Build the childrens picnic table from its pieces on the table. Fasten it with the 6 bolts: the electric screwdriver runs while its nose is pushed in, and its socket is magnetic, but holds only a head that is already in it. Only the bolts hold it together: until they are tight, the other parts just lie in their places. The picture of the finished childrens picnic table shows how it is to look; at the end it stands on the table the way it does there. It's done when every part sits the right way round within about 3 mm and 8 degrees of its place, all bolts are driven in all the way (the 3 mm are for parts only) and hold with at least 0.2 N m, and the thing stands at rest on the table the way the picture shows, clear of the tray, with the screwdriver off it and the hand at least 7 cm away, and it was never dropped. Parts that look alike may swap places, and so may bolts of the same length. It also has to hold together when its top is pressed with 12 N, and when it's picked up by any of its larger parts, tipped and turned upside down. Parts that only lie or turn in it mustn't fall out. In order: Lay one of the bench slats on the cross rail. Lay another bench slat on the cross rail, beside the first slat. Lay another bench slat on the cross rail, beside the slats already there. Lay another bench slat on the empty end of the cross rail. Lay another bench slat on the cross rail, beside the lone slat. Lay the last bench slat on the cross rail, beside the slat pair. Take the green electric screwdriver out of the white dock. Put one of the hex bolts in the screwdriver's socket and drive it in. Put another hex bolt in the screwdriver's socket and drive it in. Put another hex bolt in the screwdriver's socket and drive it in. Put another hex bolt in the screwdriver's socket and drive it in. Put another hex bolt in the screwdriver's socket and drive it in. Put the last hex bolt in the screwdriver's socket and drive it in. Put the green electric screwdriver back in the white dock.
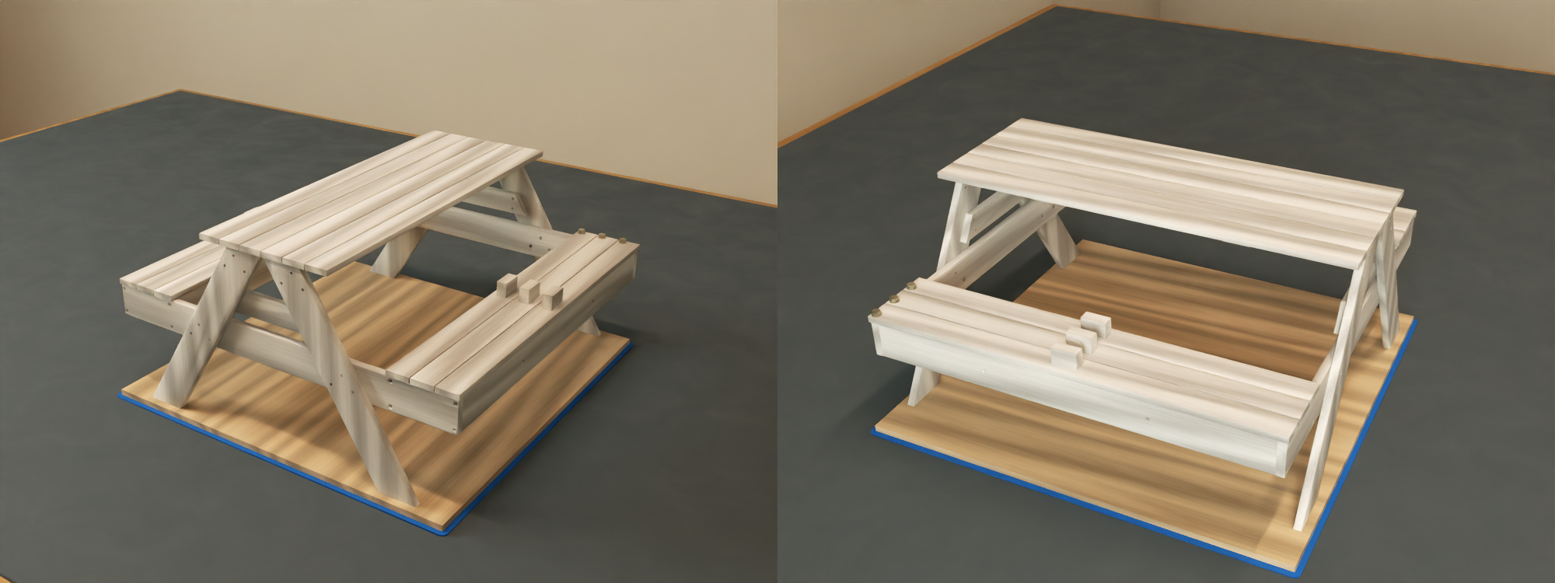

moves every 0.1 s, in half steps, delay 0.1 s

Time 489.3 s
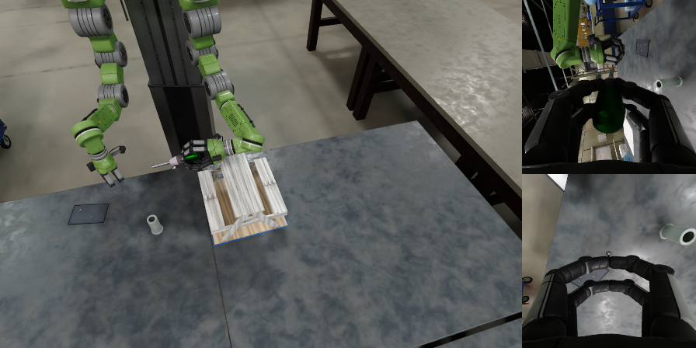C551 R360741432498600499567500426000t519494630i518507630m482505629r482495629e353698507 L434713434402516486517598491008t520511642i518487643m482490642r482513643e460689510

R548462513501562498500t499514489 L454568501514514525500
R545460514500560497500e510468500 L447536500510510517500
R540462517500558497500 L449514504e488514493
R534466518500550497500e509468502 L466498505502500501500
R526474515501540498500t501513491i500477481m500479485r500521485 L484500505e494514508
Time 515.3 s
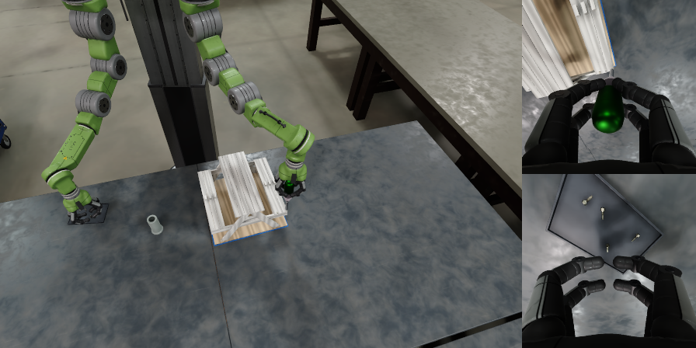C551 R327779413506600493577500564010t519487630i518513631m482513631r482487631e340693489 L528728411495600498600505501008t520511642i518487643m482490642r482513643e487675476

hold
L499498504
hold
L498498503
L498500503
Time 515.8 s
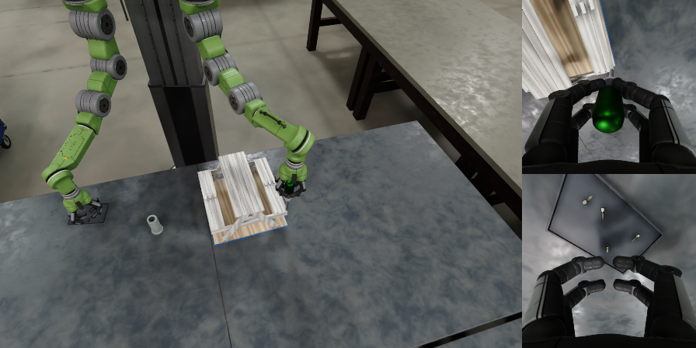C551 R327779413506600493577500564010t519487630i518513631m482513631r482487631e340693489 L528728411495600498600505501008t520511642i518487643m482490642r482513643e487675476

L496500502
L498500503
L498502503
L499496502
hold
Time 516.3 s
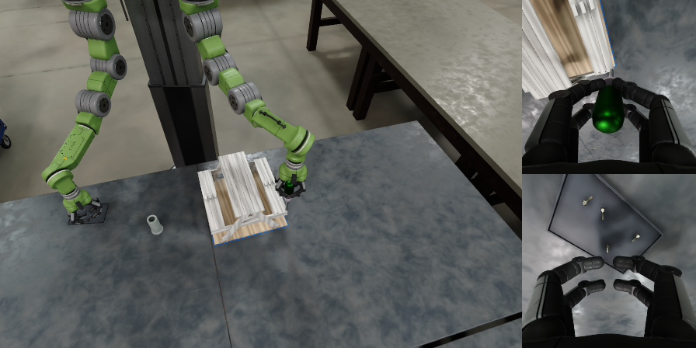C551 R327779413506600493577500564010t519487630i518513631m482513631r482487631e340693489 L528729411495600497600505501008t520511642i518487643m482490642r482513643e487676476

L499496502
L498496503
hold
hold
hold
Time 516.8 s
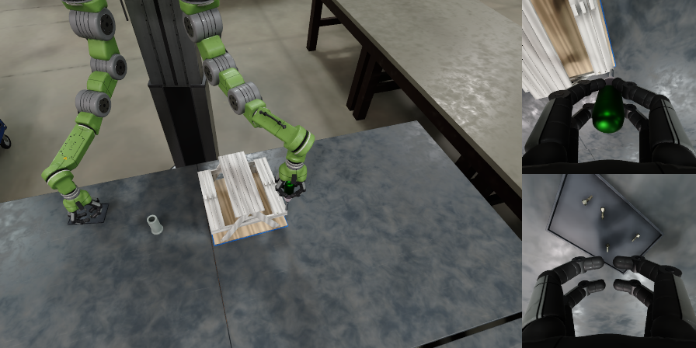C551 R327779413506600493577500564010t519487630i518513631m482513631r482487631e340693489 L528729411495600498600505501008t520511642i518487643m482490642r482513643e487675476

hold
L499498502
hold
L498498503
hold
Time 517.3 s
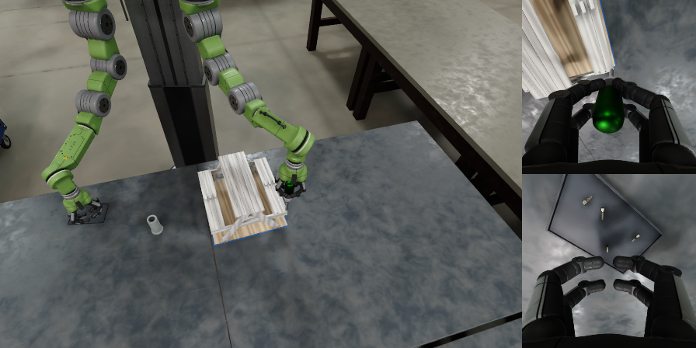C551 R327779413506600493577500564010t519487630i518513631m482513631r482487631e340693489 L528729411495600498600505501008t520511642i518487643m482490642r482513643e487675476

hold
hold
hold
hold
hold
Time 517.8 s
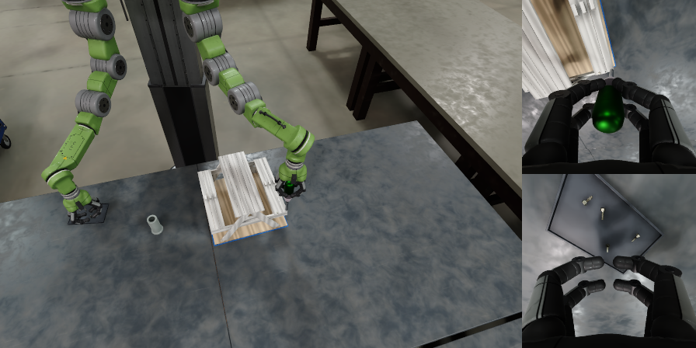C551 R327779413506600493577500564010t519487630i518513631m482513631r482487631e340693489 L528729411495600498600505501008t520511642i518487643m482490642r482513643e487676476

hold
hold
hold
hold
hold
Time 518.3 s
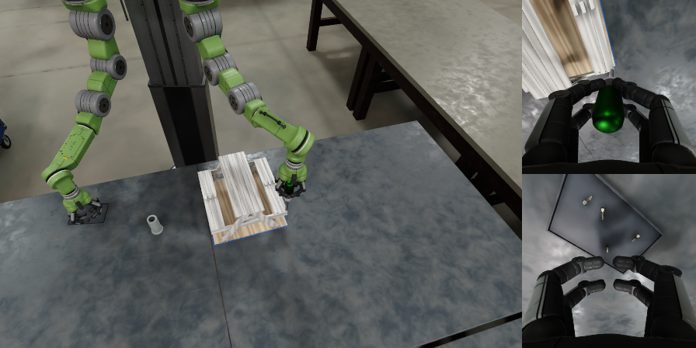C551 R327779413506600493577500564010t519487630i518513631m482513631r482487631e340693489 L528729411495600498600505501008t520511642i518487643m482490642r482513643e487676476

hold
hold
hold
hold
hold
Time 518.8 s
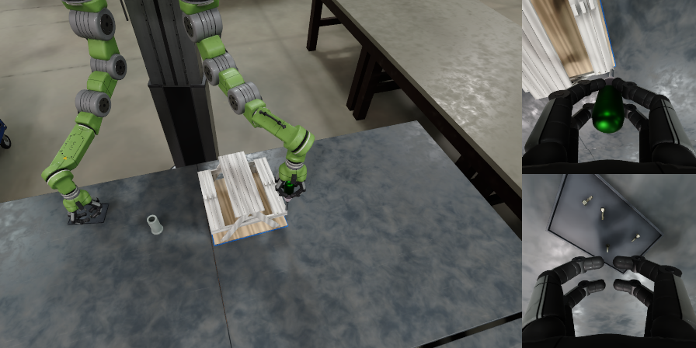C551 R327779413506600493577500564010t519487630i518513631m482513631r482487631e340693489 L528729411495600498600505501008t520511642i518487643m482490642r482513643e487676476

hold
hold
hold
hold
hold
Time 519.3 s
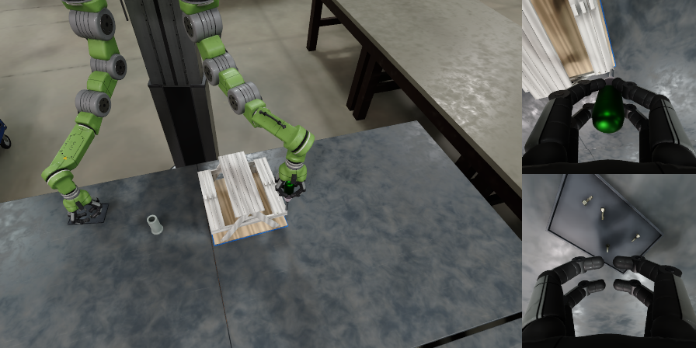C551 R327779413506600493577500564010t519487630i518513631m482513631r482487631e340693489 L528729411495600497600505501008t520511642i518487643m482490642r482513643e487676476

hold
hold
L498496503
L498494503
L499492504
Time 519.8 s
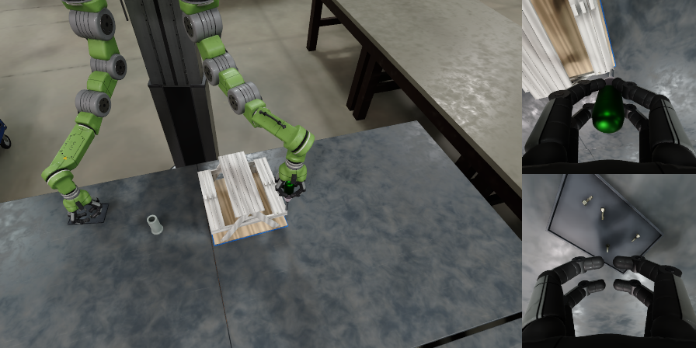C551 R327779413506600493577500564010t519487630i518513631m482513631r482487631e340693489 L528729411495600498600505501008t520511642i518487643m482490642r482513643e487676476

L500492503
L500496503
hold
L498500503
hold
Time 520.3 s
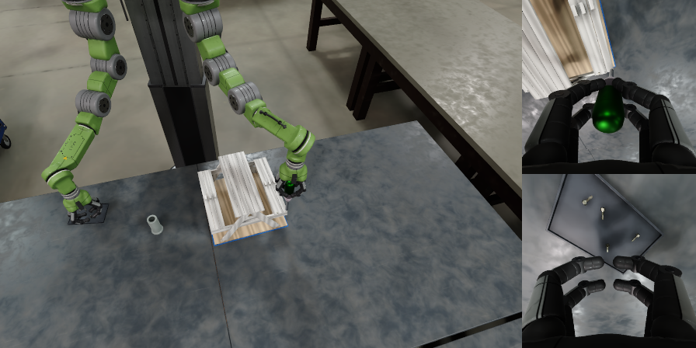C551 R327779413506600493577500564010t519487630i518513631m482513631r482487631e340693489 L528729411495600498600505501008t520511642i518487643m482490642r482513643e487675476

hold
hold
hold
hold
hold
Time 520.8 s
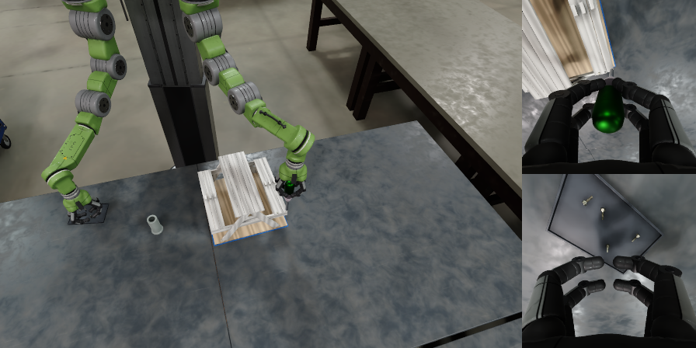C551 R327779413506600493577500564010t519487630i518513631m482513631r482487631e340693489 L528729411495600498600505501008t520511642i518487643m482490642r482513643e487676476

hold
hold
hold
hold
hold
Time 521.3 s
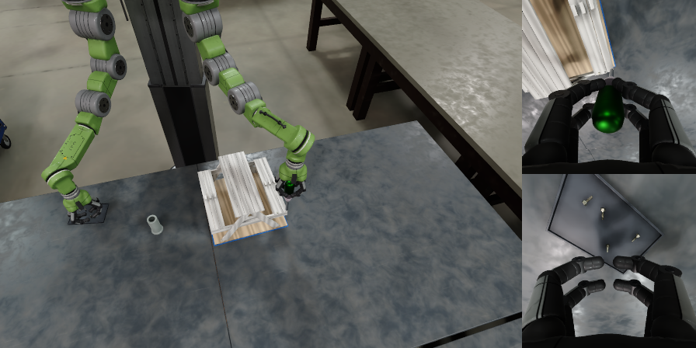C551 R327779413506600493577500564010t519487630i518513631m482513631r482487631e340693489 L528729411495600498600505501008t520511642i518487643m482490642r482513643e487676476

hold
hold
hold
hold
hold
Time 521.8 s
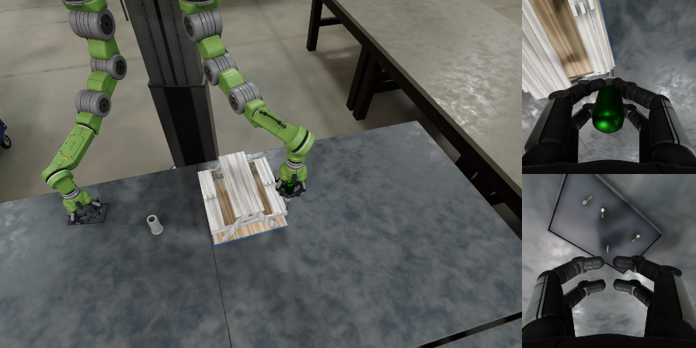C551 R327779413506600493577500564010t519487630i518513631m482513631r482487631e340693489 L528729411495600498600505501008t520511642i518487643m482490642r482513643e487676476

hold
hold
hold
hold
hold
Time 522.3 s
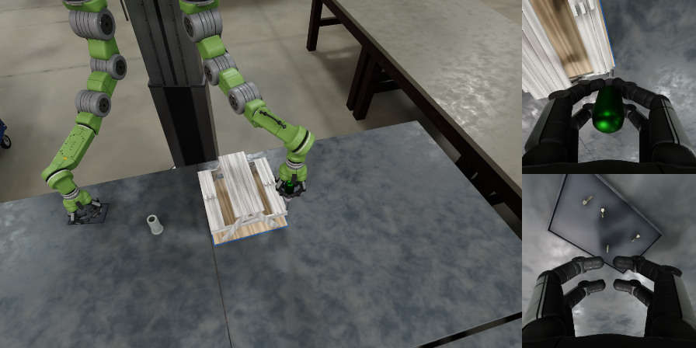C551 R327779413506600493577500564010t519487630i518513631m482513631r482487631e340693489 L528729411495600498600505501008t520511642i518487643m482490642r482513643e487676476

hold
hold
L500496503
hold
L499494502
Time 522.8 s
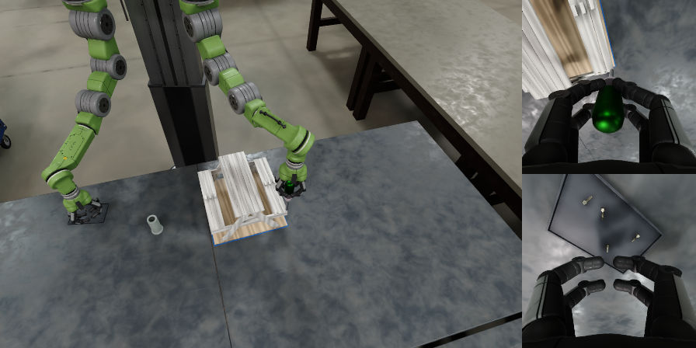C551 R327779413506600493577500564010t519487630i518513631m482513631r482487631e340693489 L528729411495600498600505501008t520511642i518487643m482490642r482513643e487675476

L499496502
hold
hold
L498496503
hold
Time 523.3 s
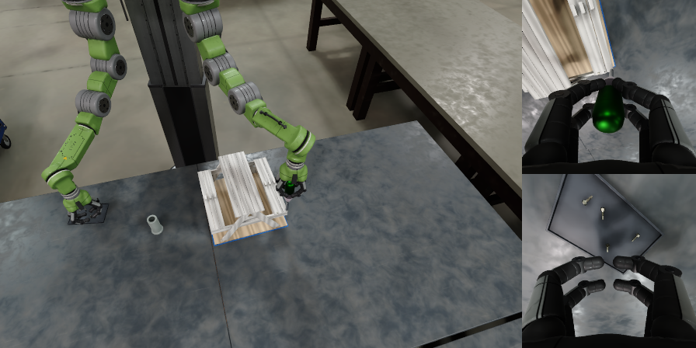C551 R327779413506600493577500564010t519487630i518513631m482513631r482487631e340693489 L528729411495600498600505501008t520511642i518487643m482490642r482513643e487675476

hold
hold
hold
hold
hold
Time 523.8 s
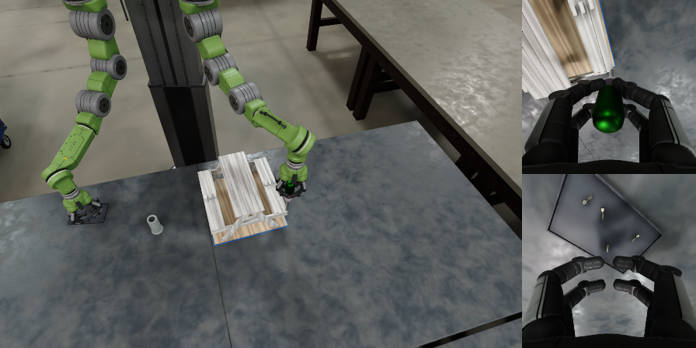C551 R327779413506600493577500564010t519487630i518513631m482513631r482487631e340693489 L528729411495600498600505501008t520511642i518487643m482490642r482513643e487675476

hold
hold
hold
hold
hold
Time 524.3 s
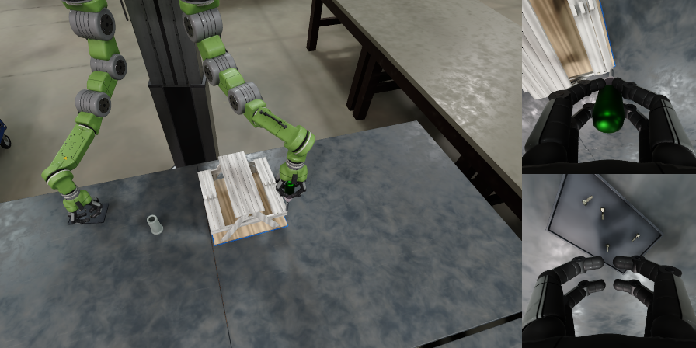C551 R327779413506600493577500564010t519487630i518513631m482513631r482487631e340693489 L528729411495600498600505501008t520511642i518487643m482490642r482513643e487675476

hold
hold
hold
hold
hold
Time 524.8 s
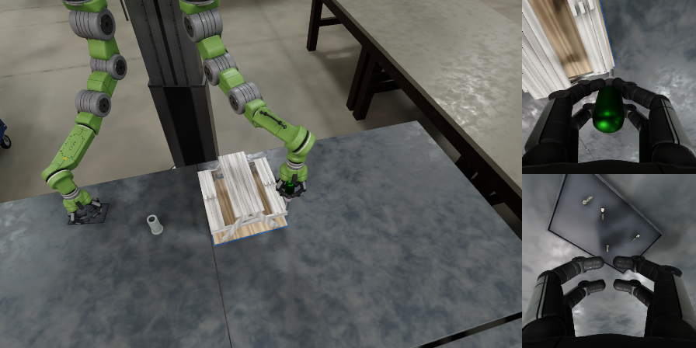C551 R327779413506600493577500564010t519487630i518513631m482513631r482487631e340693489 L528729411495600498600505501008t520511642i518487643m482490642r482513643e487675476

hold
hold
hold
hold
hold
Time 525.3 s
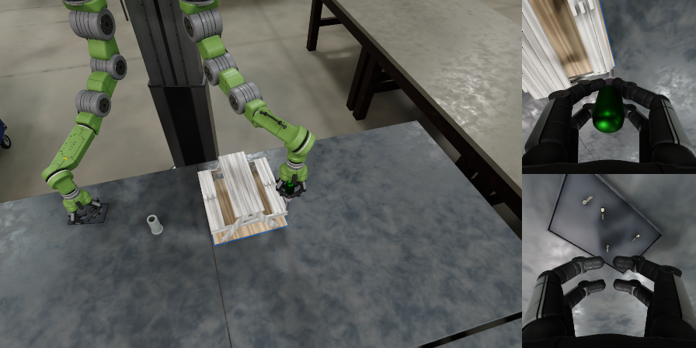C551 R327779413506600493577500564010t519487630i518513631m482513631r482487631e340693489 L528729411495600498600505501008t520511642i518487643m482490642r482513643e487675476

L498498503
L498504503
L498508503
L498510503
L498510503
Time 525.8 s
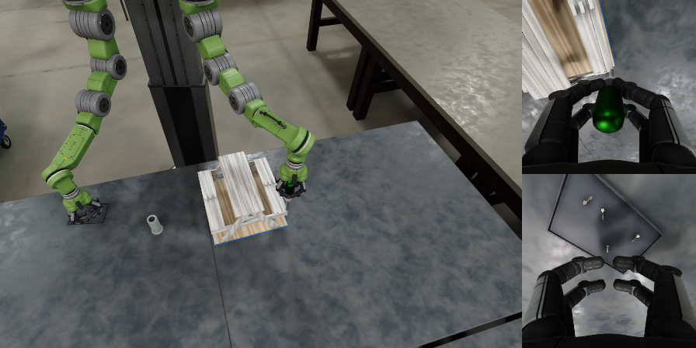C551 R327779413506600493577500564010t519487630i518513631m482513631r482487631e340693489 L528729411495600497600505501008t520511642i518487643m482490642r482513643e487676476

hold
hold
hold
hold
hold
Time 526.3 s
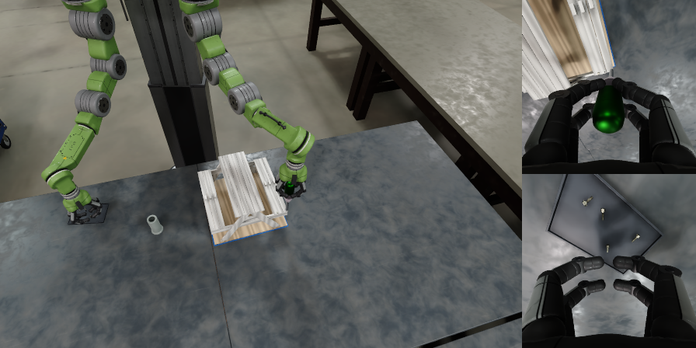C551 R327779413506600493577500564010t519487630i518513631m482513631r482487631e340693489 L528729411495600497600505501008t520511642i518487643m482490642r482513643e487676476

L498508503
hold
hold
L499508504
hold
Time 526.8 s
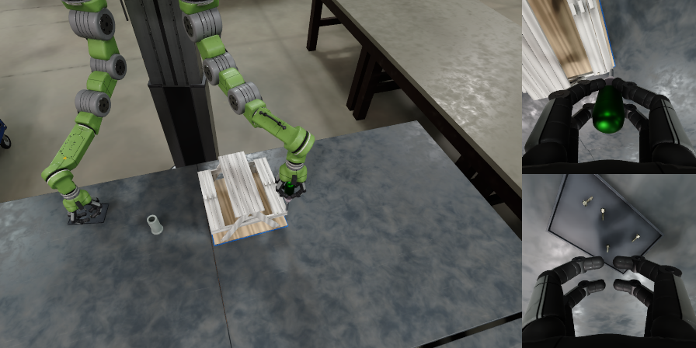C551 R327779413506600493577500564010t519487630i518513631m482513631r482487631e340693489 L528730411495600497600505501008t520511642i518487643m482490642r482513643e488676476

hold
hold
hold
hold
hold
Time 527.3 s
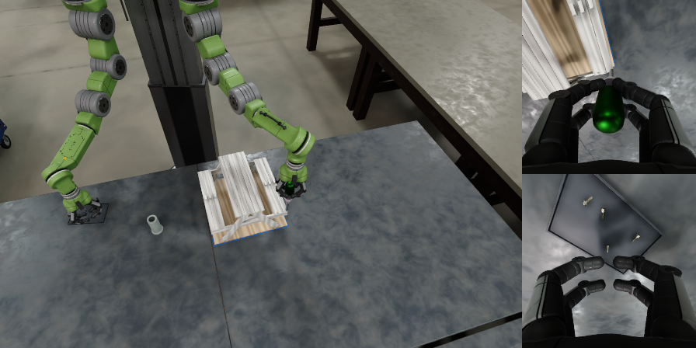C551 R327779413506600493577500564010t519487630i518513631m482513631r482487631e340693489 L528730411495600497600505501008t520511642i518487643m482490642r482513643e488676476

L498508503
hold
hold
hold
L496508505
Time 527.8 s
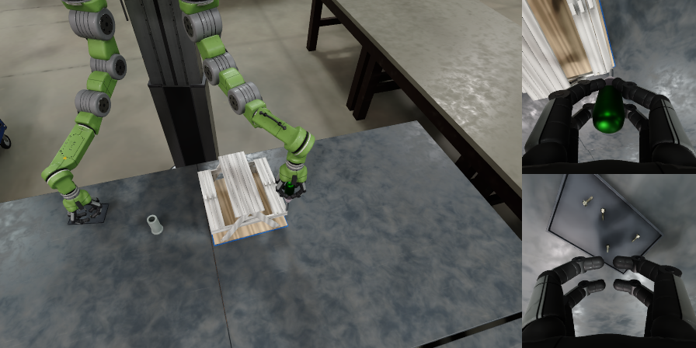C551 R327779413506600493577500564010t519487630i518513631m482513631r482487631e340693489 L528730411495600497600505501008t520511642i518487643m482490642r482513643e488676476

hold
hold
hold
L499508504
hold
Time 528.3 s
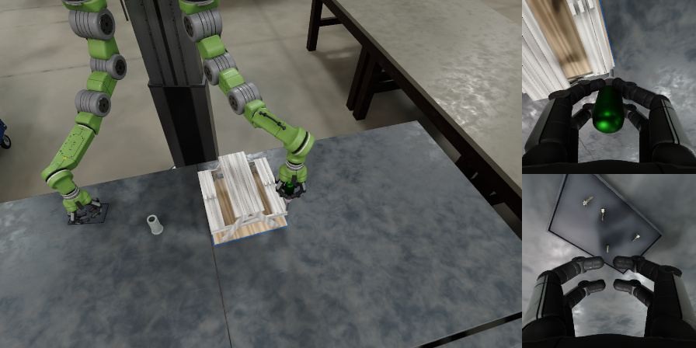C551 R327779413506600493577500564010t519487630i518513631m482513631r482487631e340693489 L528730411495600497600505501008t520511642i518487643m482490642r482513643e487676476

hold
L498508503
hold
hold
hold
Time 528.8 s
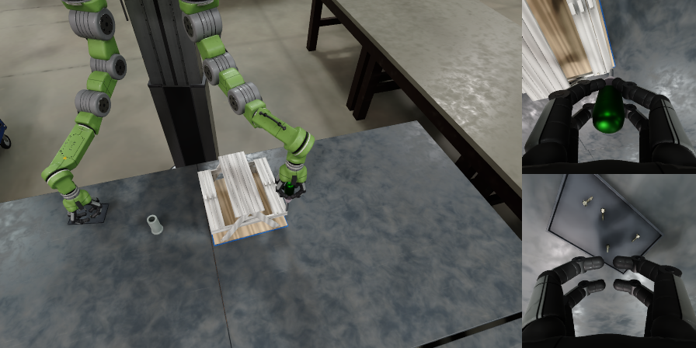C551 R327779413506600493577500564010t519487630i518513631m482513631r482487631e340693489 L528730411495600497600505501008t520511642i518487643m482490642r482513643e487676476

L498510503
hold
hold
hold
hold
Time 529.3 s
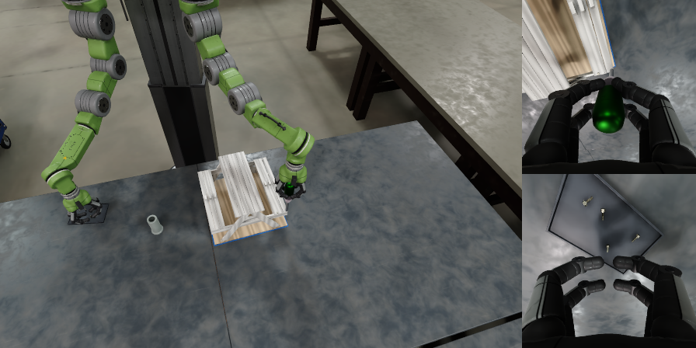C551 R327779413506600493577500564010t519487630i518513631m482513631r482487631e340693489 L528731411495600497600505501007t521510642i518487643m482491642r482513643e487676476

hold
hold
hold
hold
hold
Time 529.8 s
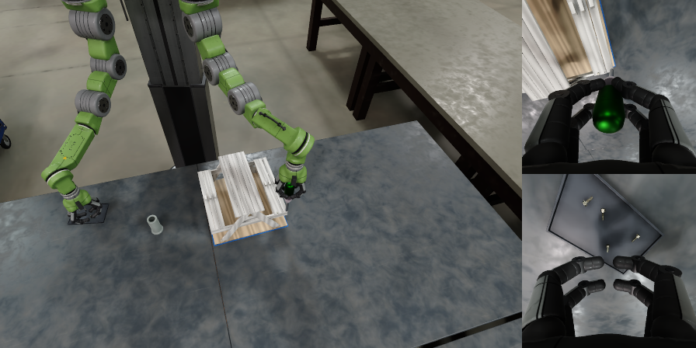C551 R327779413506600493577500564010t519487630i518513631m482513631r482487631e340693489 L528731411495600497600505501007t521510642i518487643m482491642r482513643e487676476

hold
hold
hold
L499506504
L501500506
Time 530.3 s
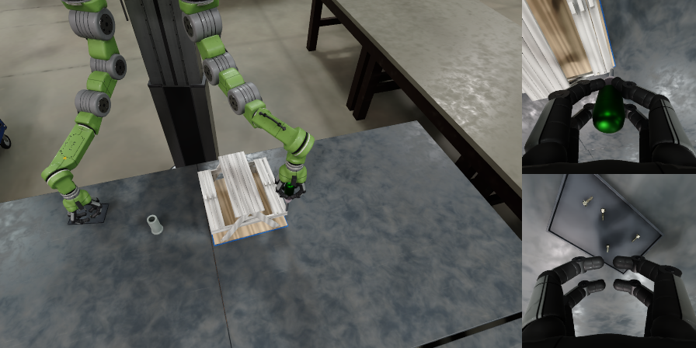C551 R327779413506600493577500564010t519487630i518513631m482513631r482487631e340693489 L528731411495600497600505501007t521510642i518487643m482491642r482513643e487676476

L501494506
L500492507
L499486504
L498478503
L497468498
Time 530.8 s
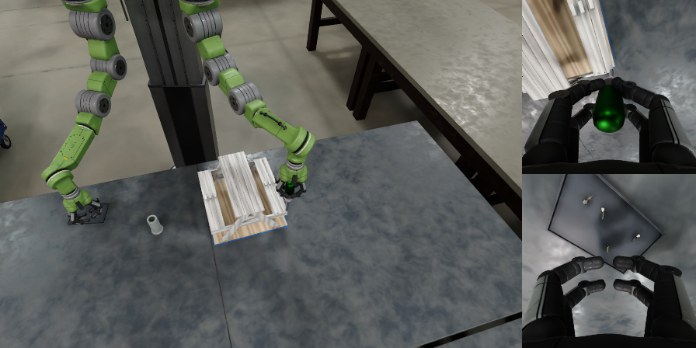C551 R327779412506600493577500564010t519487630i518513631m482513631r482487631e340693489 L528730411495600497600505501007t521510642i518487643m482491642r482513643e487676477

L495464494
L496472492
hold
hold
hold
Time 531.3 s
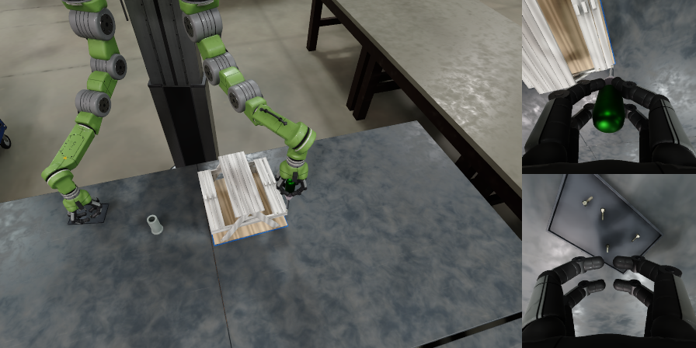C551 R327779413506600493577500564010t519487630i518513631m482513631r482487631e340693489 L528724410495600498600505501007t521510642i518487643m482491642r482513643e488672475

hold
hold
hold
hold
hold
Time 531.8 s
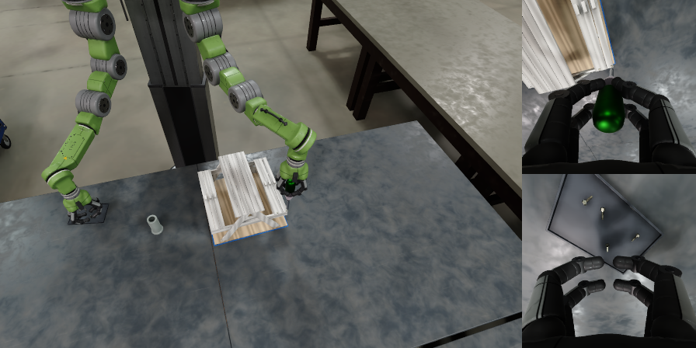C551 R327779413506600493577500564010t519487630i518513631m482513631r482487631e340693489 L528724410495600498600505501007t521510642i518487643m482491642r482513643e488672475

hold
hold
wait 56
R498500503500504500500
R494506501500516500500
R493512500502528501500
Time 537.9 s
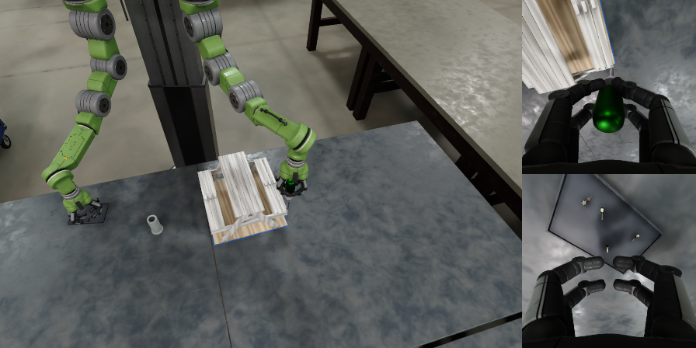C551 R327780413505600493578500563010t519487630i518513631m482513631r482487631e340693489 L528724410495600498600505501007t521510642i518487643m482491642r482513643e488672475

R494514498502534501500
R494514498502534501500
R496514499502534501500
R496514499502532501500
R496514499502526501500
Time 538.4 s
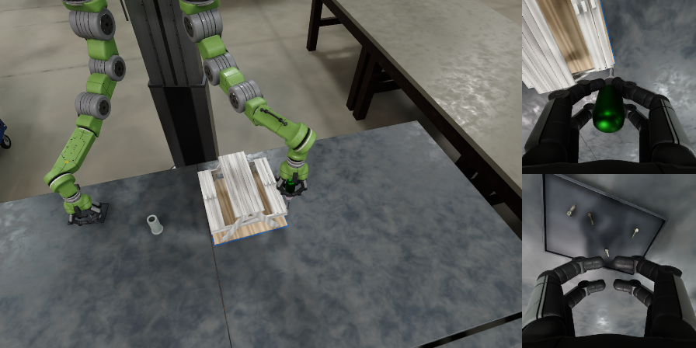C551 R325784412502600493593500537010t519487630i518513631m482513631r482487631e340694487 L528724410495600498600505501007t521510642i518487643m482491642r482513643e488672475

R497516500502518501500
R497514500
R498510503
R499504502
hold
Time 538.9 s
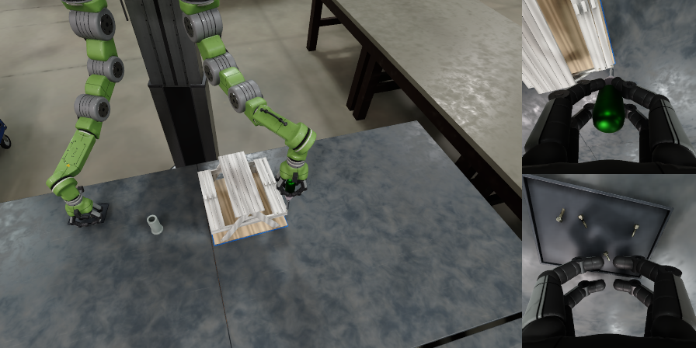C551 R325787411501600494596501527010t519487630i518513631m482513631r482487631e340695485 L528724410495600498600505501007t521510642i518487643m482491642r482513643e488672475

hold
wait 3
R498500503
R499504504
R499506504
R499506502
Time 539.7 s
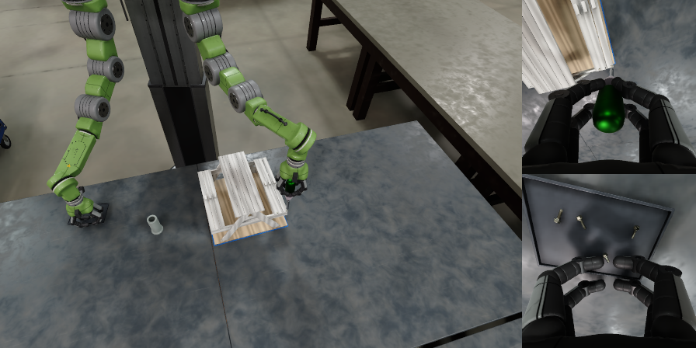C551 R325788412501600494596501527010t519487630i518513630m482513631r482487631e340695485 L528724410495600498600505501007t521510642i518487643m482491642r482513643e488672475

R499506502
Ri500501501
hold
Ri500500501m500499500r500501500
Ri500499500m500497499r500502499
R498506503t500502499i500496498m500494497r500505497
Rt500504498i500494497m500493496r500507496
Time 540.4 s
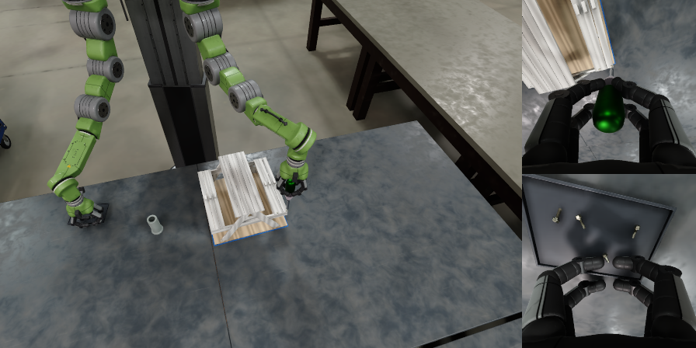C551 R325788411501600494596501527009t519487630i518512630m482513631r482488630e340695485 L528724410495600498600505501007t521510642i518487643m482491642r482513643e488672475

R499504504t500503499r500506497
Rt500502500i500496499r500504499
R499504504t500502501m500498500
Rm500497500r500502500
Rt500500502i500500502m500499501r500501501
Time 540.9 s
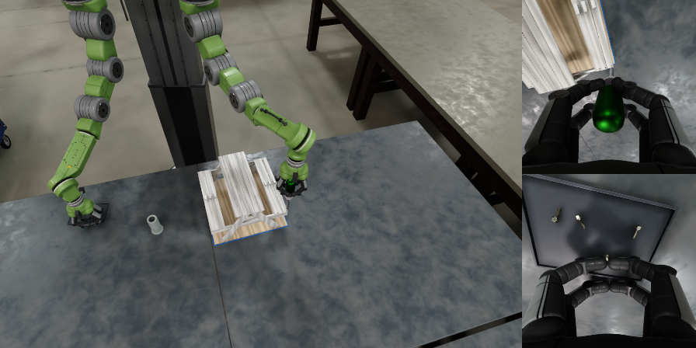C551 R325789411501600494596501527000t519491627i518506627m482507628r482493628e340695484 L528724410495600498600505501007t521510642i518487643m482491642r482513643e488672475

R499506504i500501502m500500501r500500501
Rt500499502
Rm500501501r500500501
hold
Rt500501501i500498500m500497499r500503499
Rt500502500i500497499m500495497r500505497
R501506506
Rt500502500i500496499
